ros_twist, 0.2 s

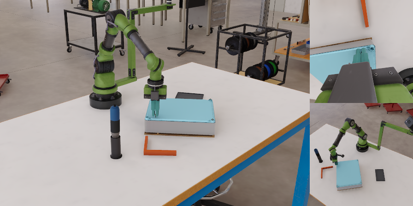R 436 -65 107, 0 0 -100, -76 -65 0, 5. Camera 1523 -1155 803, -65 65 -39, 71 71 0

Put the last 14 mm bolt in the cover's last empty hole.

twist: {linear: {x: -0.012, y: -0.019, z: 0.035}, angular: {x: 0.00, y: 0.00, z: 0.00}}
gripper: {position: 0.005}
